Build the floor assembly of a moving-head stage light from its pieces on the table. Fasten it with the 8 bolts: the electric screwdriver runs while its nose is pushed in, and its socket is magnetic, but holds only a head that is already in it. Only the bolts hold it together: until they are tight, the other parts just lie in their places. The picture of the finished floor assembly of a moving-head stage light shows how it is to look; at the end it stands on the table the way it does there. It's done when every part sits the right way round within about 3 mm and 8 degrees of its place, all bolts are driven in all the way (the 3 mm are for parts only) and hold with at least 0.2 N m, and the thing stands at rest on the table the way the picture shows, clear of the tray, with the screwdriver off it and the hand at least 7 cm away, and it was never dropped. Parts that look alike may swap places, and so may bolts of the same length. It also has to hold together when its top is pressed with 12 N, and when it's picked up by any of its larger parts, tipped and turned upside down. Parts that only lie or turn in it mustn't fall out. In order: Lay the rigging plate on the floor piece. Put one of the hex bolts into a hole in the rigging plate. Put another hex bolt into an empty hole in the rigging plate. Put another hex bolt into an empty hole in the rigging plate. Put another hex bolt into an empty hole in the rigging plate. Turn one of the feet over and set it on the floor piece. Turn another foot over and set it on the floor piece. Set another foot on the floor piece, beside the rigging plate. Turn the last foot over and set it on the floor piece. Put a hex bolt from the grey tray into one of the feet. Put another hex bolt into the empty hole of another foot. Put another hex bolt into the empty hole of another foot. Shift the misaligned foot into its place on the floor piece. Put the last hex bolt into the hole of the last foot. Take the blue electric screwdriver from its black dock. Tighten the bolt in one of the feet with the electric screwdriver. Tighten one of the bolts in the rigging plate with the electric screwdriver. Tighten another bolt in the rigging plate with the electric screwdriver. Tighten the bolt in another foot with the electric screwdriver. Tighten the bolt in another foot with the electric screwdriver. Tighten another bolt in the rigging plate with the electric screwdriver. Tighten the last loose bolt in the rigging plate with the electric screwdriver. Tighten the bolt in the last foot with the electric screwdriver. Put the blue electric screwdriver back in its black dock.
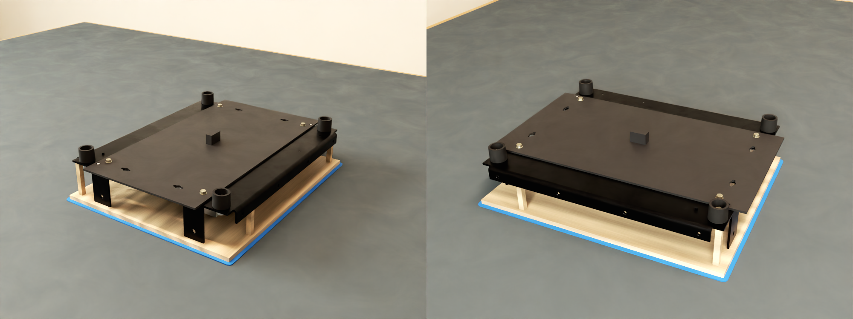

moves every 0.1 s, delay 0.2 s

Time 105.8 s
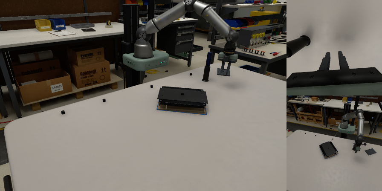C527 R640620567500600499580500440023e579519620

R522502546501507500500
R520501546500507500500
R518502547500506500496
R517504548500506500500e504507529
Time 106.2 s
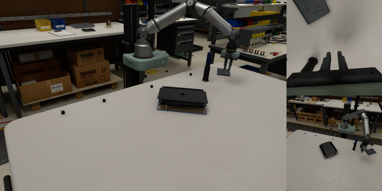C527 R649621584500600500574500433019e582520628

R516505549500506500500
R514505550500506500500
R512506549500507500496
R510505549500507500500
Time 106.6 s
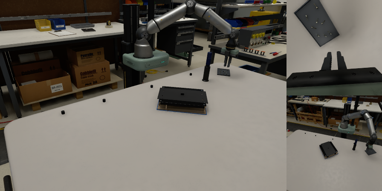C527 R657623606500600499568500426015e583523640

R507507549500506500500
R505510549500505500500
R504512543500505499500
R502515527
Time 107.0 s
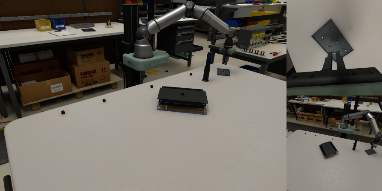C527 R661626630500600499559500419011e583528655

R500514513501501500500
R500508504
hold
hold
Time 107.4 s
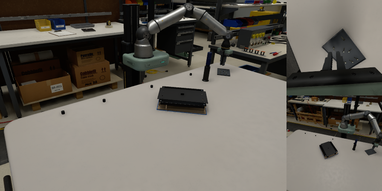C527 R661631638500600500557500418011e584530659

hold
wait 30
R501502501
R502508503
R503514504500499500500
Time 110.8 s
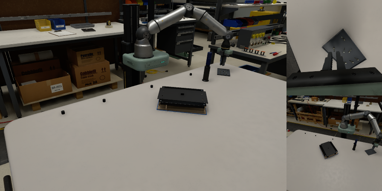C527 R662632638500600500557500418011e584531658

R504518503
R504517502500499500500
R502515502
R501511501
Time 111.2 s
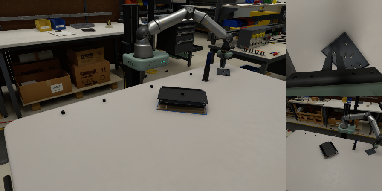C527 R663639639500600500558500418011e586536658

R500508500
R500506500
hold
hold
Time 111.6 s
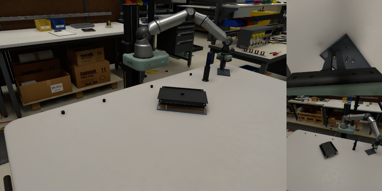C527 R663642640500600500558500418011e587538658

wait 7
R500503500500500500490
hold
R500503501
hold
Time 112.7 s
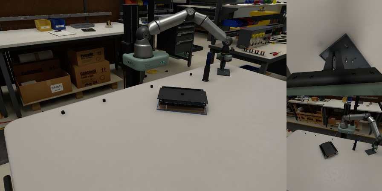C527 R663642639500600500558500418006e587538658

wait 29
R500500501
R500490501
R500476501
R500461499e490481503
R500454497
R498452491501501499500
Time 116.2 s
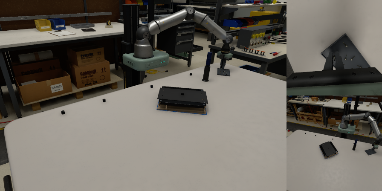C527 R663637640500600500558500419006e586535658

R496455483502503497500
R493461473503504496500
R491468466504504495500
R489476461505505493500
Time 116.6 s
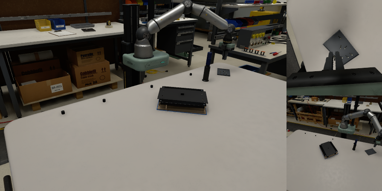C527 R662615634504600502556499417006e578520655

R486482458505506492500
R484486457505506492500
R482488456504506492500
R479490456504506492500
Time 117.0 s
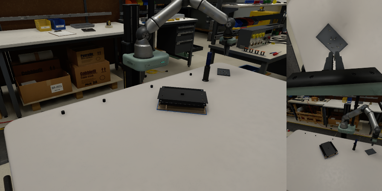C527 R657605619514599507550500413006e573510647

R477491457504506491500e482481475
R475492458504506491500
R474492459504506491500
R472493460504506491500
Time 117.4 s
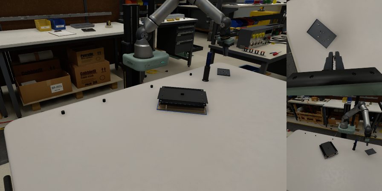C527 R647600597529595512540499408006e563499633

R471494462504506491500
R470494464504505492500
R469495465503505492500e482490480
R467498465503506491500
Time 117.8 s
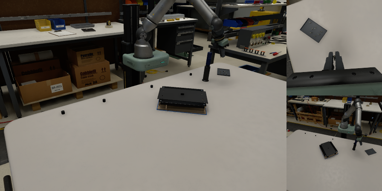C527 R636597582542590514533500405006e555494624

R466499466503506491500
R464498466502506491500
R463497468502505491500
R462498471502505491500
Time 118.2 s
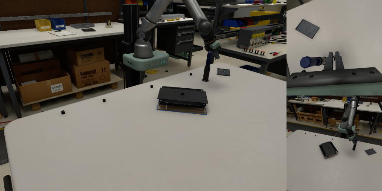C527 R621596567555583514524500403006e547490615

R460500472502505492500e488499485
R459500473502505492500
R459501473501505492500
R458502473501505492500
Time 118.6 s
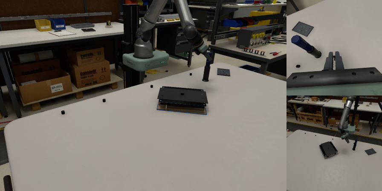C527 R603595554567574511516500401006e540488607

R458502475501505492500
R457502477501505492500
R456503479501505492500e492508476
R456504480501505492500
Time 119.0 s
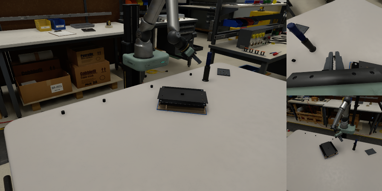C527 R582596541577563506507500400006e533490596

R456504481501505492500
R454505481500504493500
R455508482500504493500
R455512483500504493500e487520466
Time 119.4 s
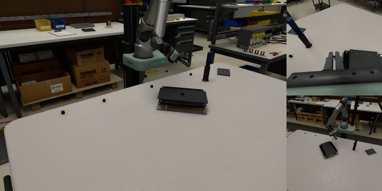C527 R565597533584555501500501400006e530493587

R457516485500504493500
R463524487500504494500
R469531490500503495500
R480539494500502497500
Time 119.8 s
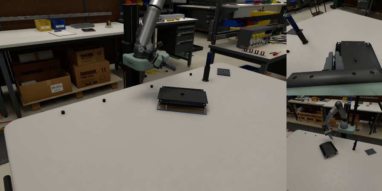C527 R543603526590544495494501400006e521505568

R490541496e497536471
R496532497
R499521499
R499510499499501500500
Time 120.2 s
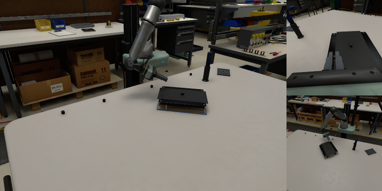C527 R535620523591540493491501400006e518520556

hold
R500499500500500500500
hold
hold
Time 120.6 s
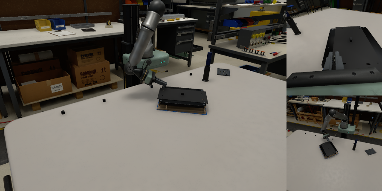C527 R534624523591540491490500400006e518522554

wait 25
R500501501
R499505501498500499500
R498507500497500499500
R498505500
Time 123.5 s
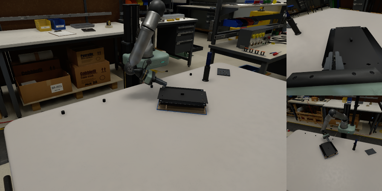C527 R534624523591540492491500400006e518522554

R499503500499500500500
R499503499
R500502499
hold
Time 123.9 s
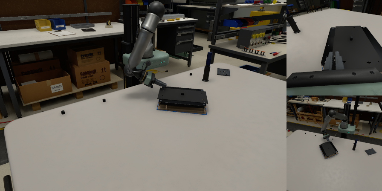C527 R534626523592539491491497400006e517524553

R501502500
hold
R501502499500500500500
R501502499500500498500
R500501500500500495500
R500499500499500492500
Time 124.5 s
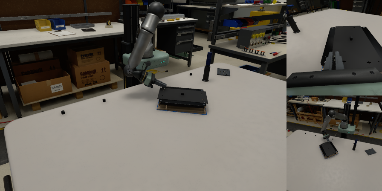C527 R534626523592539491491497400006e517524552

R499499500499500491500
R498500500499500490500
R498500500499499490500e481514491
R498500500500499490500
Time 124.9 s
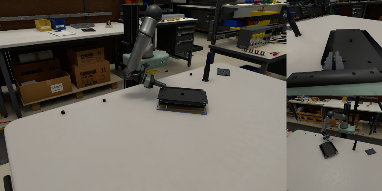C527 R534626523595529490491497400006e513528550

R498500500500500492500e482510494
hold
R499500500499500499500
hold
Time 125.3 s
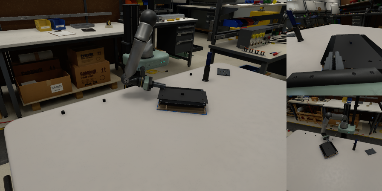C527 R533626523598515491491498400006e505534546

hold
hold
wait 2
R500501500e496499500
R500502500e492499500
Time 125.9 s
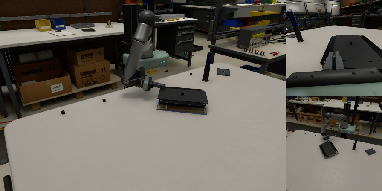C527 R533626523599514491491497400006e504534546

R499502500e490499500
R500502500
Re494500501
R500501500501500500514
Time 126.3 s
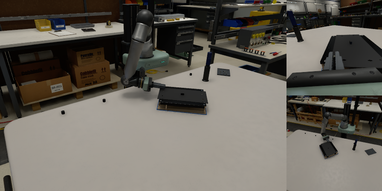C527 R533627523599514491491497400006e501534546

R500500500500500500507
R500500500
R500500500500500500500
hold
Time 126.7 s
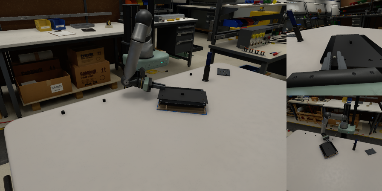C527 R533627523599514491491497400013e500534546

R500500500
hold
hold
hold
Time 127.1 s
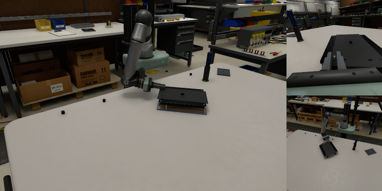C527 R533627523599514491491498400013e500534546

hold
hold
hold
hold
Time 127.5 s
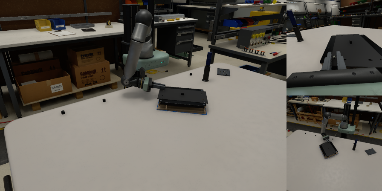C527 R533627523599514491491498400013e500534546

hold
hold
hold
hold
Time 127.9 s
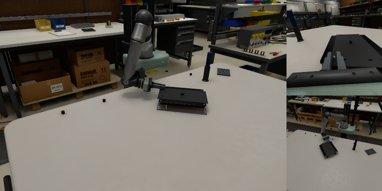C527 R533627523599514491491498400013e500534546

hold
hold
hold
hold
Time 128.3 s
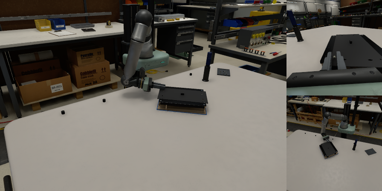C527 R533627523599514491491498400013e500534546

hold
hold
hold
hold
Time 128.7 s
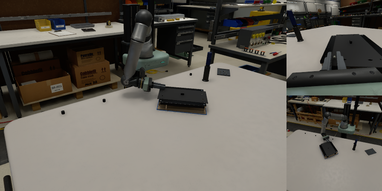C527 R533627523599514491491498400013e500534546

hold
hold
hold
hold
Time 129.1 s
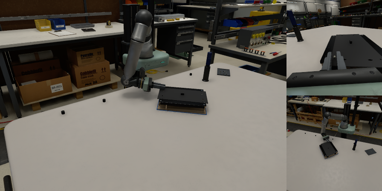C527 R533627523599514491491498400013e500534546

hold
hold
hold
hold
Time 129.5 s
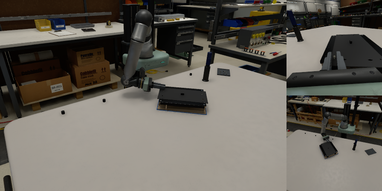C527 R533627523599514491491498400013e500534546

hold
hold
hold
hold
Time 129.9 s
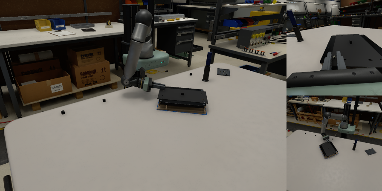C527 R533627523599514491491498400013e500534546

hold
hold
hold
hold
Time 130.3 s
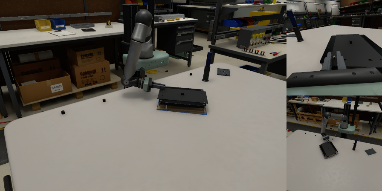C527 R533627523599514491491498400013e500534546

hold
hold
hold
hold
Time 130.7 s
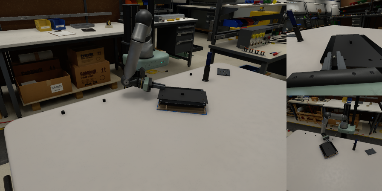C527 R533627523599514491491498400013e500534546

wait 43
R500497500
R500487500
R501476501
R502465502
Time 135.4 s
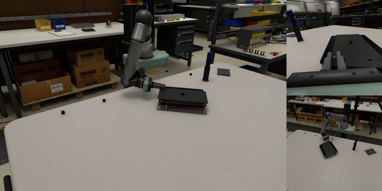C527 R533627523599514491491498400013e500534546

R506458503500498501500
R515457506500496503500
R525461508500494504500e521462528
R535468510500491505500
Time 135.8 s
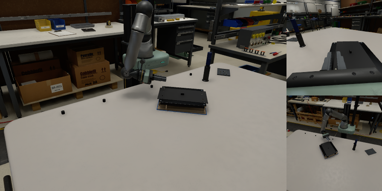C527 R534613524599515492492497400013e501521553

R542476511500489507500
R544484514500488507500
R543489516500488508500
R543491516499488508500
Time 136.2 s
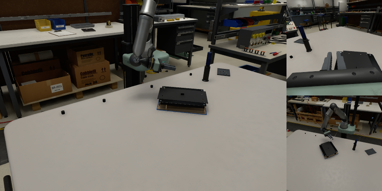C527 R551597528597524506507497400013e514504568

R544493517498487508500
R544495519498486509500
R543495521497486509500
R542496523496486508500
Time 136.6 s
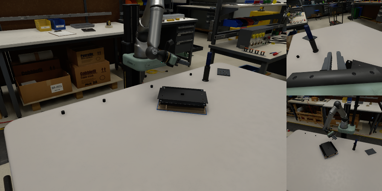C527 R569594535591535522524498403013e521500574

R542498523496486508500e524496517
R542499524496486509500
R542500525495486509500
R540502526494485508500
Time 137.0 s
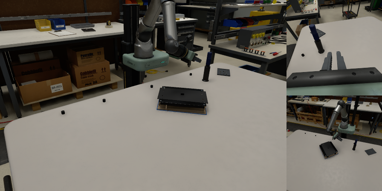C527 R588592544579548539545498411013e531497582

R539503528494484508500
R539502529494485508500
R538502530493485507500
R536503532492484507500
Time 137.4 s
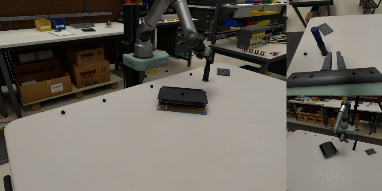C527 R606593556561561551565499424013e541498588

R534505533491483507500
R532504533491483506500
R531504533491484505503e525508521
R531505535490484505500
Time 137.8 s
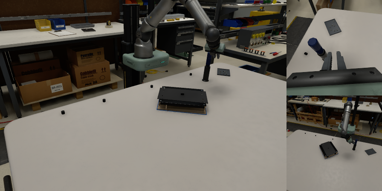C527 R623595570540573556582499443013e551500595

R530505537490483504496
R527505537489483504500
R526506538489483503500
R524507540489483502500
